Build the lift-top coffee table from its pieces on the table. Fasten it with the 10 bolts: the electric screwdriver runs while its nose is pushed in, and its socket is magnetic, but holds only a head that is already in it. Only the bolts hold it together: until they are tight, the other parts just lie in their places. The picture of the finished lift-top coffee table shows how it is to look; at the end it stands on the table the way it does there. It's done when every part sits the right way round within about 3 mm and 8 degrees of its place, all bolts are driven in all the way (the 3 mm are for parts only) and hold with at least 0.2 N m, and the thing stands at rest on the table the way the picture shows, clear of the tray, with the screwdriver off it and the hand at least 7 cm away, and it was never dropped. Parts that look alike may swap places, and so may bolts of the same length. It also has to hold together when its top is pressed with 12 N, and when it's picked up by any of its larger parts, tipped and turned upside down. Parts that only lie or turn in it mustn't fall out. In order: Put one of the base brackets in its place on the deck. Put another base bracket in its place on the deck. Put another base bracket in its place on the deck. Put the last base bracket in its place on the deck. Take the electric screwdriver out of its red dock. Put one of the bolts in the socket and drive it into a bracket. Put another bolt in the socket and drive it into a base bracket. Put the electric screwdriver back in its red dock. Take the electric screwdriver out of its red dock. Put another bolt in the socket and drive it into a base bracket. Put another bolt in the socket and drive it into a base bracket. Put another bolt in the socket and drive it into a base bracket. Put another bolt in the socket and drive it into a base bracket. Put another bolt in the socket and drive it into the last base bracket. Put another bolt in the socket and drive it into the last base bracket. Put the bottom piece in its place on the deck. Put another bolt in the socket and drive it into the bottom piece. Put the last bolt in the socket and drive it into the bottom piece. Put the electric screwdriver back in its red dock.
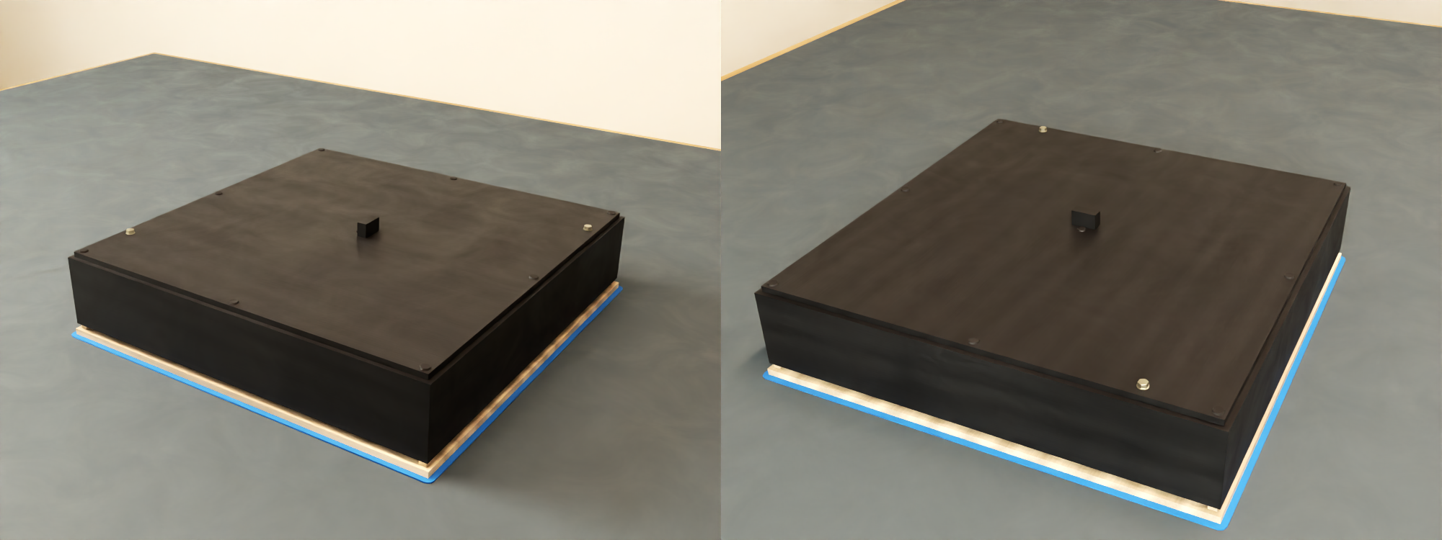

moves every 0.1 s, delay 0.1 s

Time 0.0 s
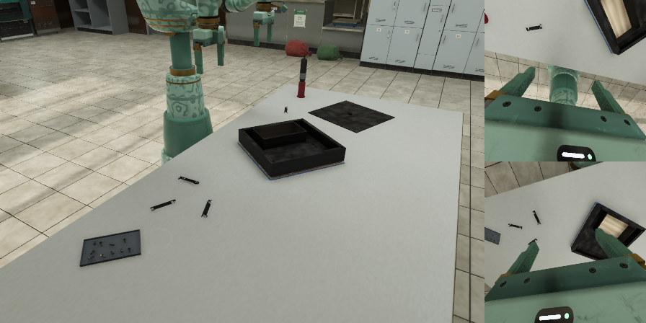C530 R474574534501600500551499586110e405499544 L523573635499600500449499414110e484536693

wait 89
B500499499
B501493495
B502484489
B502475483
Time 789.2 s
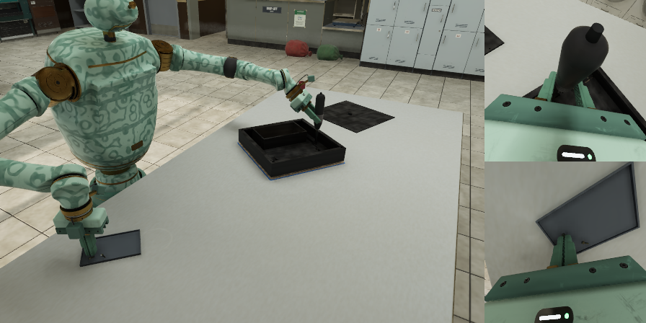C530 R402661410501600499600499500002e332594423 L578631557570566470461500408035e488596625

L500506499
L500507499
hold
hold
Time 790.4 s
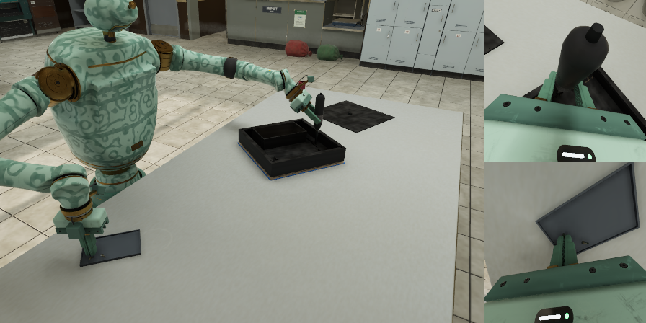C530 R402661410501600499600499500002e332595423 L578631557570565471461500408035e488596625

hold
L500507500
hold
hold
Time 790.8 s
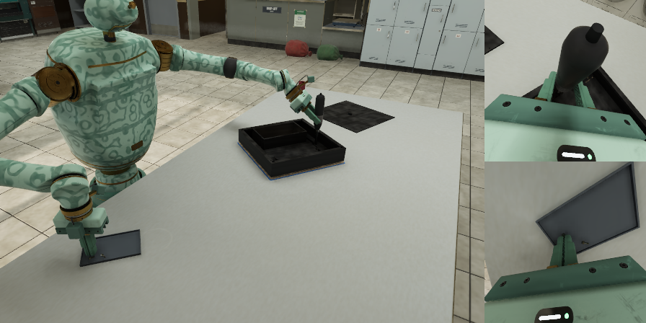C530 R402661410501600499600499500002e332595423 L578631557570565471461500408035e488596625

hold
L500507499
hold
L500507500
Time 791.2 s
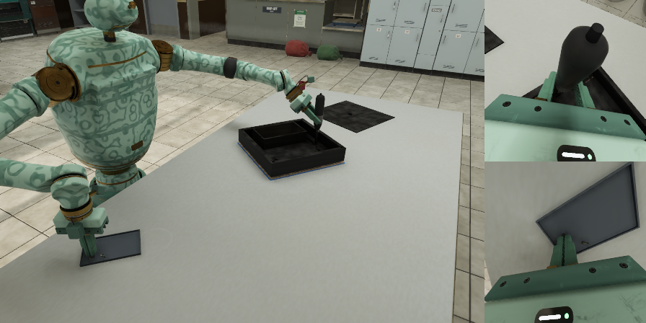C530 R402661410501600499600499500002e332594423 L578631557570565471461500408035e488596625

hold
L500507500
hold
hold
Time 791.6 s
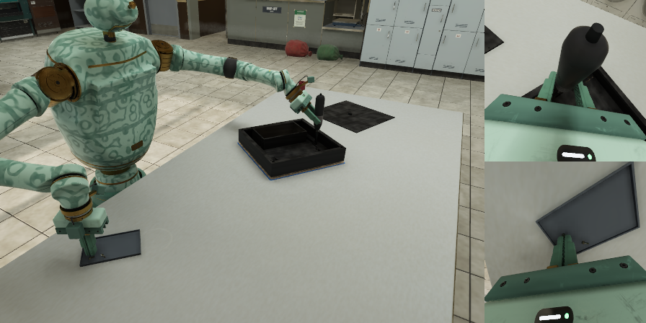C530 R402661410501600499600499500002e332594423 L578632557570565470461500408035e488596625

L500507499
hold
hold
Le490545485
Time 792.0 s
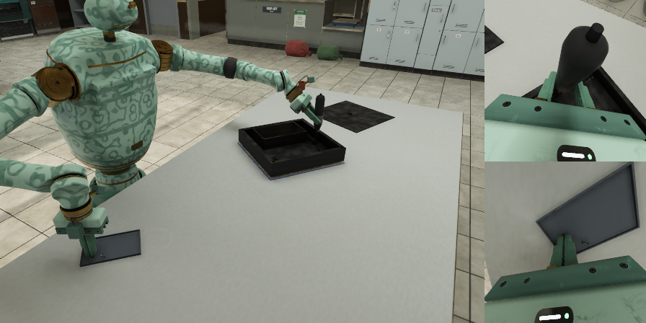C530 R402661410501600499600499500002e332594423 L578632557570565471461500408035e488596625

hold
hold
hold
hold
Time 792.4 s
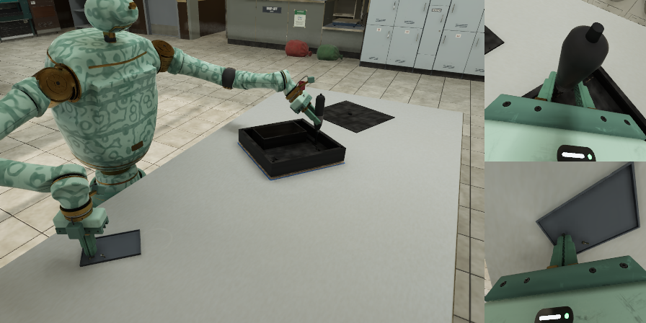C530 R402661410501600499600499500002e332595422 L578632557570565471461500408035e486607621

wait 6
R501500500
R501498500500499500500 L500505500
R502493502500497499500 L500501500
R504487505500493497500 L500496500
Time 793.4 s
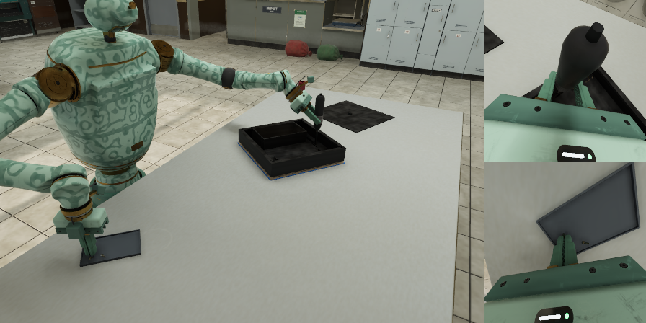C530 R402661410501600499600499501002e332595422 L578632557570565471461500408035e486607622

R506483509499487494500 L500490500
R509481512498481490500 L499481500
R512481516497476488500 L498468499
R514485519496471486500 L496463499500501499500
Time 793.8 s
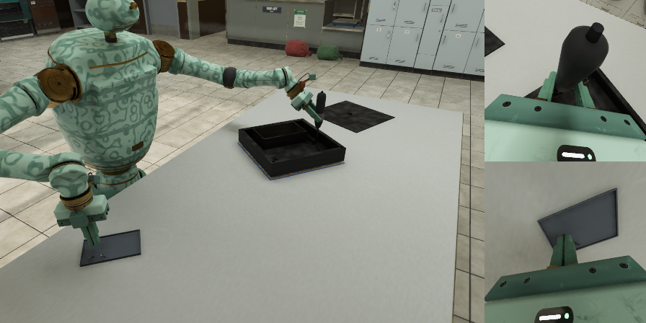C530 R406654413510599498597490520002e329589422 L578627557569566471461500408035e487605621

R515489519493469485500 L492464496501504500500
R515492519491469485500 L484468491502509502500
R515494520489470486500 L474474485503515502500
R515494519486470486500 L463481479504520502500
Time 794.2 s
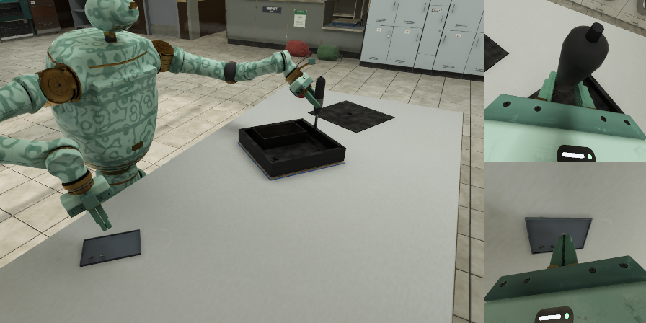C530 R412649422532595498574476562002e324580423 L574613555566567467455501411035e488600621

R515494519485470486500 L456487475505524503500
R515494520483470487500 L453490472505527503500
R515493520481471487500 L451491471504529502500
R514493519480472488500 L450491471504528502500
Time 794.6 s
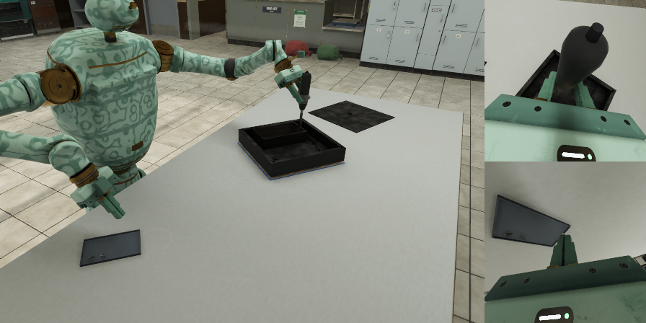C530 R419646430552585496533484593002e323576424 L556606544549572452427505432035e488597624

R514493520479472489500 L449491472503528502500
R514493520477473489500 L448491472502528501500
R514493519476474489500 L449491472502527501500
R514492519475474490500 L449490473501525502500
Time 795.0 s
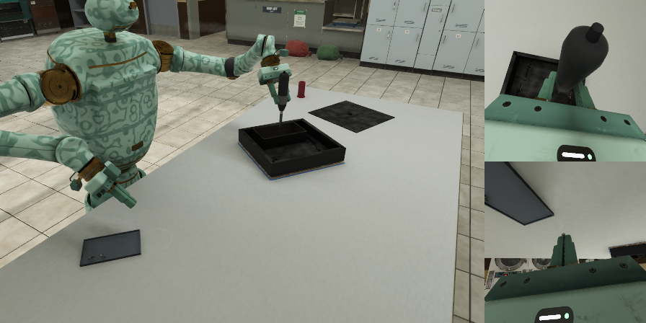C530 R426643439568574495490515598002e323578424 L534603532525576440405506468035e489596622

R515493518474474491500 L448489473500525502500
R516493517473475491500 L448488473499524502500
R516493516473476491500 L448489473499522503500
R516493517473477491500 L449489473497521503500
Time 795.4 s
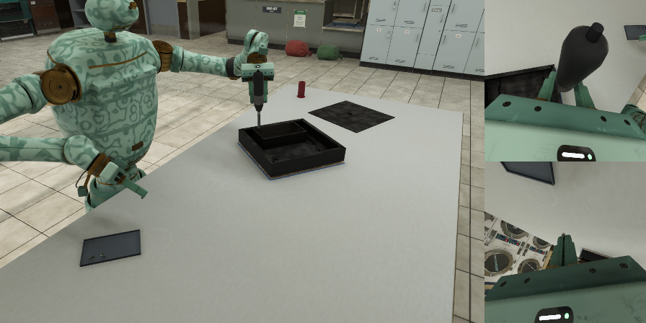C530 R433640448579561498460554574002e325585424 L512599520500577436400504505035e491594614

R516493518472477491500 L449489474496520503500
R515493519471477491500 L449490474495519504500
R514493520471478491500e510515500 L451490475494517504500
R513493522472479491500 L457490478493514504500
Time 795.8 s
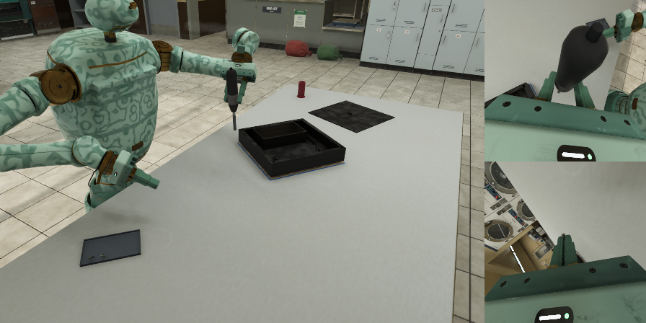C530 R440637456586550503451583526002e328595424 L490594509477573436406501534035e493594604

R511493523471479491500 L466491483494510503500e497510480
R510494524471479491500 L477494489495506502500
R510493524471480490500 L487496494497504502500
R509493525471480490500 L495497498
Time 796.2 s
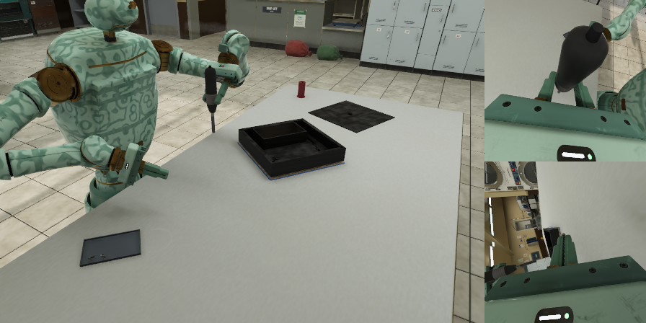C530 R445635466590541511463589473002e333601424 L475591501464567434413501549035e492598596

R508494525472481490500
R509494525472481488500 L499499501
R509493525473481487500 L499500501
R509493524473482487500
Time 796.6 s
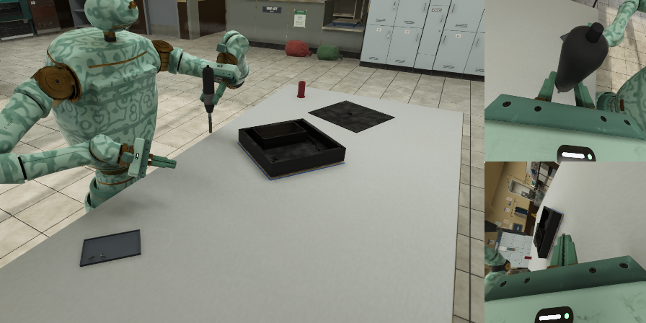C530 R449632477592533522491570429002e339605424 L473591500462565435414500550035e492598595

R509493523473484487500
R510493522473484486500
R512494521475485486500
R514494521478487486500
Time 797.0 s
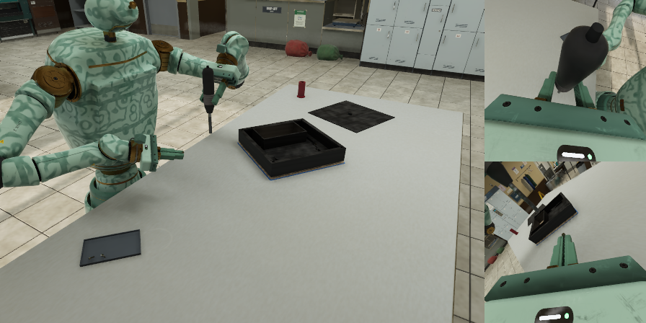C530 R454630487591526533524534409002e348607423 L473591500462566435413500550035e492598595

R517493520483490488500
R522493519488493492500
R525494516493496496500
R526495514497499498500
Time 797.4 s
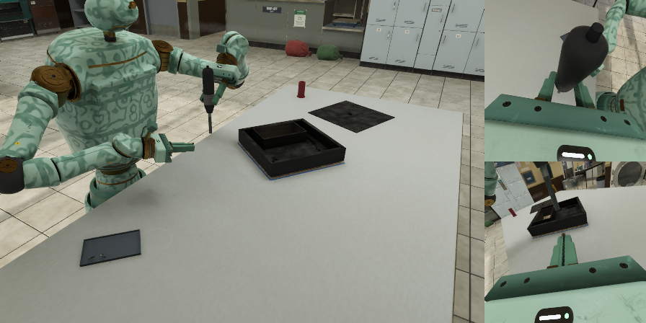C530 R462627496589520542542503409002e360609423 L473591500462566435413500550035e492598595

R523495512
R518496509
R512497506
R507498504
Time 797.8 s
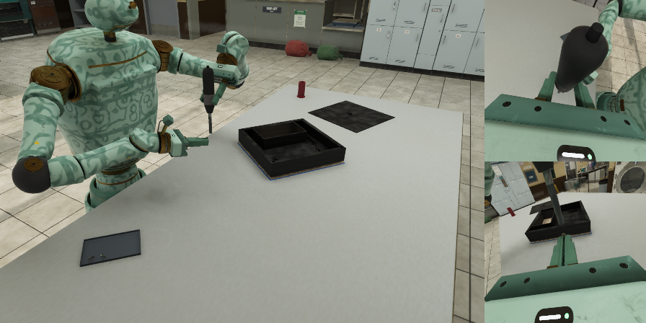C530 R473625501589519542543500410002e373611426 L473591500462566435413500550035e492598595

hold
R500499501
hold
hold
hold
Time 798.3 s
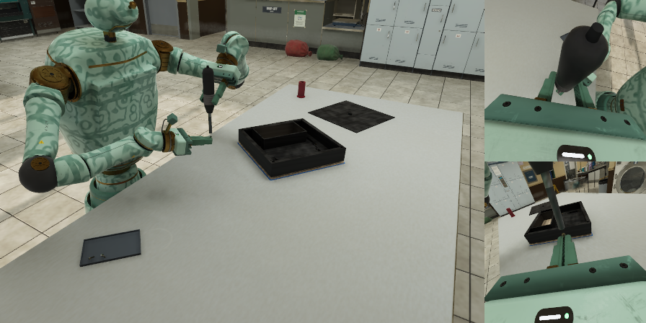C530 R475625502589519542543500410002e376611427 L473591500462565435413500550035e492598595

hold
hold
hold
R500500500
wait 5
L499500500
L500503501
L500505501
